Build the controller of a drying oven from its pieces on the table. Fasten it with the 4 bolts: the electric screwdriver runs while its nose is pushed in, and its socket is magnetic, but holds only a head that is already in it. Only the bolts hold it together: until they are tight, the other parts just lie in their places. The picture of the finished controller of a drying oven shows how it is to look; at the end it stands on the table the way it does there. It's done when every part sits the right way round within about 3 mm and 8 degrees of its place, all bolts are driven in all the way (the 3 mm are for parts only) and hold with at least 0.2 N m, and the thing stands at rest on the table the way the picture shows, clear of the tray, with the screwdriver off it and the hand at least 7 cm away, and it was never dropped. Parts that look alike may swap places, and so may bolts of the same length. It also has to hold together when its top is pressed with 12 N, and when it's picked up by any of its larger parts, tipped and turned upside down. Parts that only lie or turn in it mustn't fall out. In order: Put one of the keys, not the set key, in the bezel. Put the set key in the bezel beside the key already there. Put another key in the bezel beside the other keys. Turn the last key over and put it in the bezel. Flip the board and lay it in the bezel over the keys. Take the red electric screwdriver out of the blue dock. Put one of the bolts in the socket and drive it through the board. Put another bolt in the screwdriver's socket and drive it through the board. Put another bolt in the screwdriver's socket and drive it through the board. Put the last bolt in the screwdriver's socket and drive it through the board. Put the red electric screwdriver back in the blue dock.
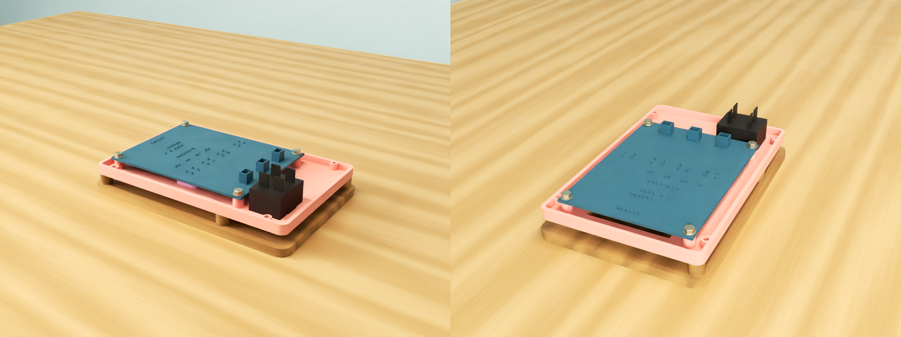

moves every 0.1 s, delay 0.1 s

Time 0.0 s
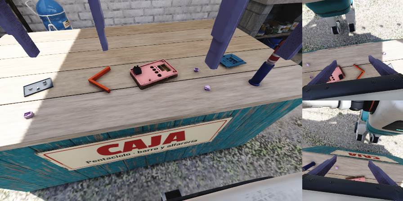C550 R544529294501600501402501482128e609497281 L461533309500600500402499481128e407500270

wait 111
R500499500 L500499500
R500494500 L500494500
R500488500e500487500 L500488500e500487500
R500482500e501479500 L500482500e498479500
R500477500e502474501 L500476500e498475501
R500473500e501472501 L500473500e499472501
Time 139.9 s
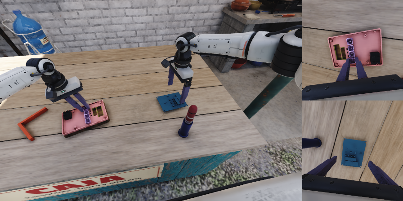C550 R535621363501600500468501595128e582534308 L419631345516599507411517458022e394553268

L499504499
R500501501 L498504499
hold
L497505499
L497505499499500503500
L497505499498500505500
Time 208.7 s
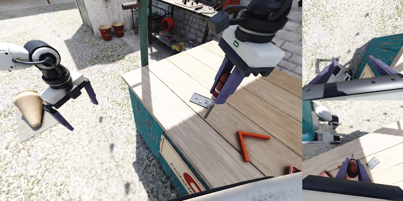C550 R551570308501600499497501600030e617519285 L432610321500600499543500590128e389517262

R506499498 L506500504500502500500 B500500421
R504499498500501500500 L505500504 B500500419
R503500498500501500500 L504500503501501500500 B500500418
R503499498 L503499502501501500500 B500500417
R502499498 L502500501 B500500417
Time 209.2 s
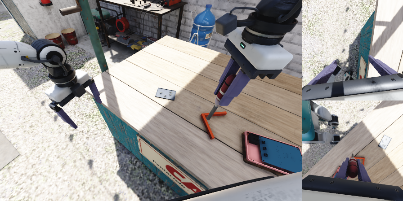C550 R554570307500600499500501600030e619520283 L435610323500600500545500589128e392517264

R501499499 L501500501 B500500416
R500499500500501499500 B500500417
B500500418
R499499500500500500500 L499500499 B500500420
R498499501 L498500498 B500500422
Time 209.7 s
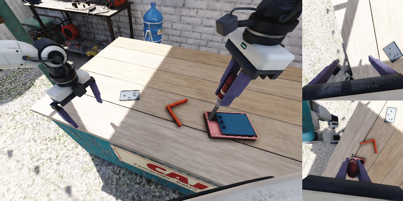C550 R554570307501600500501500600030e619520283 L436610323500600500545500589128e392517264

R497499501500499500500 L496500497 B500500425
R496499501 L495500497500499500500 B500500428
R495499502500498500500 L495500497500498500500 B500500431
R495500503 L494500497 B500500435
R494500503500498500500 L493500496501498500500 B500500440
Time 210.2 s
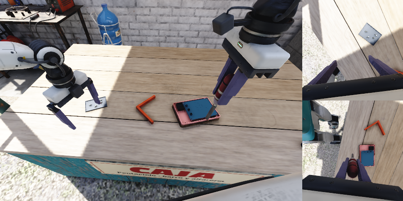C550 R553570308501600500498500600030e619520283 L434610322500600499544501590128e391517263

R493499502500498500500 L492500495 B500500445
R492498503500498500500 L492500494500498500500 B500500451
R492499504500498500500 L491500494500498500500 B500500456
R491500504500498500500e493494506 L491500493500497500500 B500500462
R491499503500498500500 L490500493500497500500 B500500468
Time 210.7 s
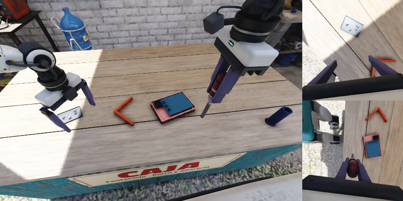C550 R549570310501600499495501600030e616519285 L429610319500600500540500591128e388517261

R490498503500497500500 L489500493500498500500 B500500474
R490499504500497500500 L489500492500498500500 B500500480
R489500504500497500500 L489500492500497500500 B500500487
R489499504500497500500 L490500492500497500500
R489499504500497500500 L490500492500497500500
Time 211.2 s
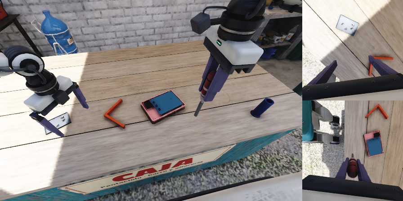C550 R543571312501600499489501599030e613517288 L423610315500600500536500593128e384517258

R491499503500498500500 L491500493499497500500
R495499501 L494500495
R498499500501499500500
hold
hold
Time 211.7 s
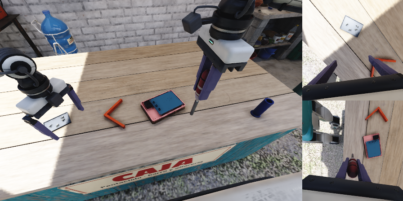C550 R540570313501600500486500599030e610516290 L420610312500600499533501595128e382517255

hold
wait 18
R499499500500501500500 L499500500500501500500
R496498501500503500500 L497499500500503500500
R491496503500506500500 L494499500500507500460
R485496505500511500500 L491498501500511500460
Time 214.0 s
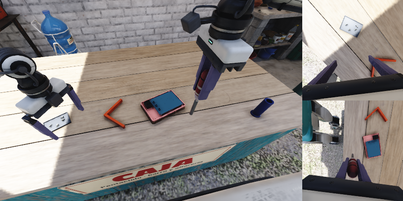C550 R539570313501600500488500599030e609516290 L420610312500600499535501594128e382517255

R480497507500515500500 L486499502500516500460
R473498509500519500500 L481499501500521500500
R467499511500523500500 L478499500500524500460
R463500512501526500500 L477500501500526500460
R462502513501527501500 L476502501500528500460
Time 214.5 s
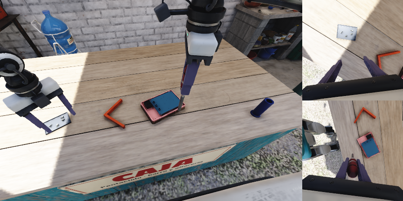C550 R527569318501600499520501598030e598512297 L411609313500600500564500577088e379519251

R461504514501528501500 L475503502500529500460
R461505513500528500500e462493510 L475503503500529500460
R460506513501527500500 L475504503500528500463
R460507513501527501500 L476504503500528500500
R460508511501527501500 L476504504500529500500e498503497
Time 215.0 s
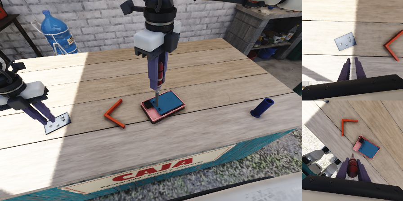C550 R505572325501600499566500575030e576509304 L398611315500600499594500534010e376523247

R463509511501527501500 L476505503500529500500
R466509511501526500500 L476506502500529500500
R471510511500523500500 L478506502501528500500
R478510509500519501500 L480507502501527500500
R485508507501514501500 L483508502500524500500
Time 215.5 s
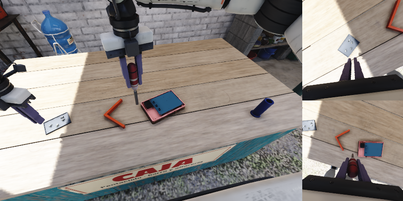C550 R486577332501600499594500535030e556511306 L386614317501600499598499480011e374526245

R490505505501509500500 L486507502500520500500
R493503503500506500500 L489506502500515501500
L492505501500510501500
L496504500500506500500
L498502500501503500500
